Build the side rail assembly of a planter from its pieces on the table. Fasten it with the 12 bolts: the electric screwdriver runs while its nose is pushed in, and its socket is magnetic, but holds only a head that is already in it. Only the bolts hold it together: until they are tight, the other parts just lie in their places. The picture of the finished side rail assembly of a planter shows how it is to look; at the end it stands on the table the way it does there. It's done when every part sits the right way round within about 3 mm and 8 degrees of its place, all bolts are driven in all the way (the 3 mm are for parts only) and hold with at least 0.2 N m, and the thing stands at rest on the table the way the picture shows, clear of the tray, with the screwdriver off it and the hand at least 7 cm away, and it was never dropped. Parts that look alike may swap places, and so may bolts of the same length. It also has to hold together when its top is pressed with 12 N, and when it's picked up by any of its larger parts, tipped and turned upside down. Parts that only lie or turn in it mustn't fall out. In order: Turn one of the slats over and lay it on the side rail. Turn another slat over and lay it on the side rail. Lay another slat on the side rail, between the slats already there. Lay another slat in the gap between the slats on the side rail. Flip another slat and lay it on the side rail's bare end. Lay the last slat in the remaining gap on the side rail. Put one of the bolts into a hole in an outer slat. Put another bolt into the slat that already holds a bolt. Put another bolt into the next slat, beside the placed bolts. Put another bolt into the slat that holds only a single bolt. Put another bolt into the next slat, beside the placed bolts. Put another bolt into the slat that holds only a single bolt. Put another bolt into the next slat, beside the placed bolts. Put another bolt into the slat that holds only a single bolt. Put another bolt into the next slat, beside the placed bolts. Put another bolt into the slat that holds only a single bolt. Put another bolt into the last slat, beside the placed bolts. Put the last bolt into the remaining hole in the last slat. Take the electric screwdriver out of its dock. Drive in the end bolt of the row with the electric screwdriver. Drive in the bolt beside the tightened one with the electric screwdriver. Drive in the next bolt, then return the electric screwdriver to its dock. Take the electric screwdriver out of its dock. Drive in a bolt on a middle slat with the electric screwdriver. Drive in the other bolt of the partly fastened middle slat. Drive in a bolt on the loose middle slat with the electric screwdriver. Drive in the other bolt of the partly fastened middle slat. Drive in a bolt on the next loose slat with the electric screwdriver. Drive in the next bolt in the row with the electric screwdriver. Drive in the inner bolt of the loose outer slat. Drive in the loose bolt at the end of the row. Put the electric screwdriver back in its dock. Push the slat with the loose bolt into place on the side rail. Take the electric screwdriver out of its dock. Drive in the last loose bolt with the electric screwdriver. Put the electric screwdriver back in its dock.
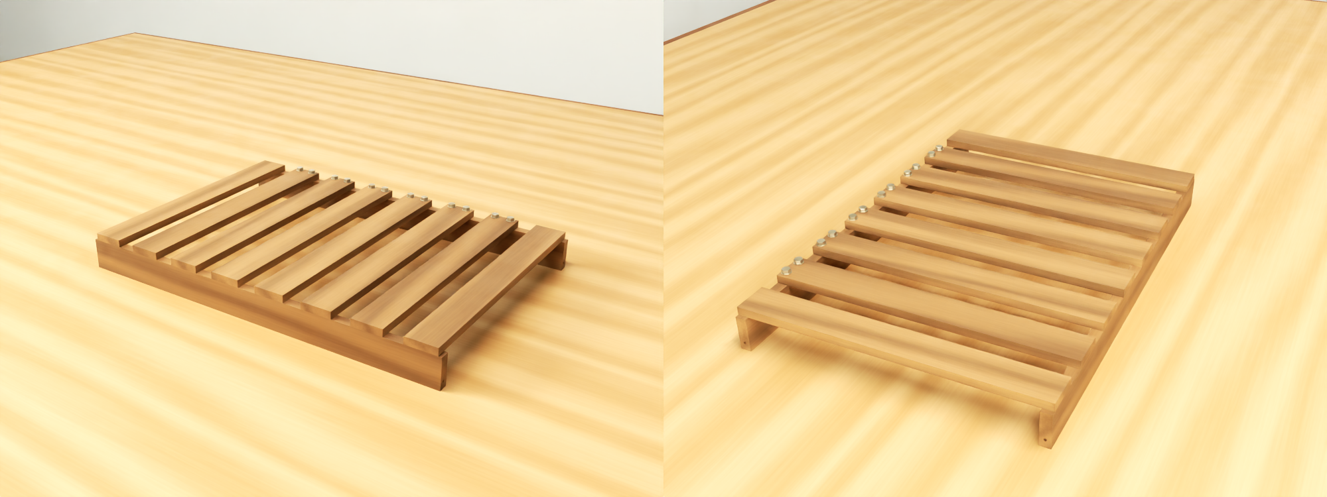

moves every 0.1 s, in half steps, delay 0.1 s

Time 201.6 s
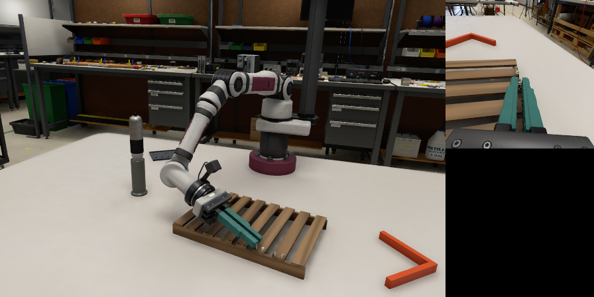C518 R523597392574534442438502422006

R501502501
R500498500
R500496500
hold
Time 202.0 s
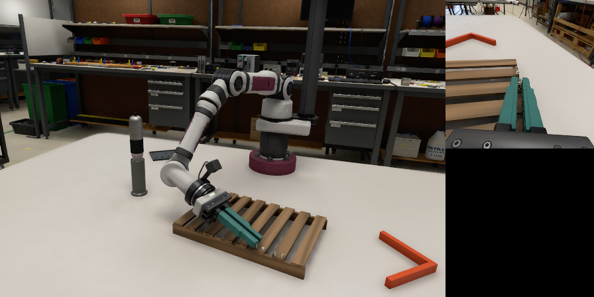C518 R523596392574534442438502422006

R501502499
R500506500
R500506500
hold
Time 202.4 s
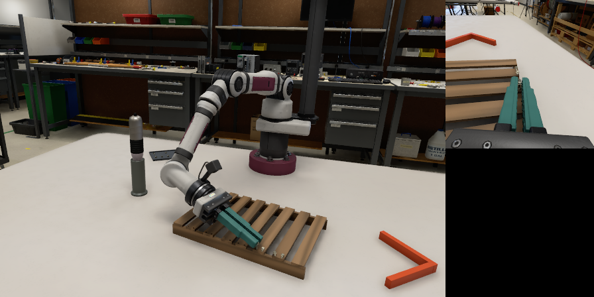C518 R523597392574534442438502422006

hold
hold
hold
hold
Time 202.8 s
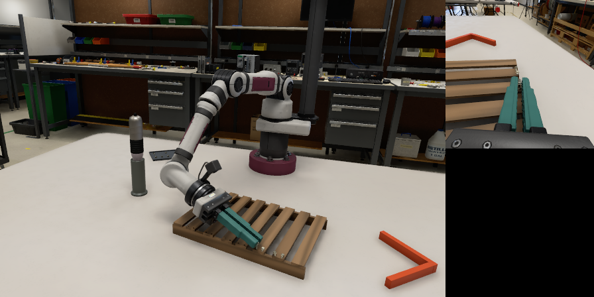C518 R523597392574534442438502422006

hold
hold
hold
hold
R500500500
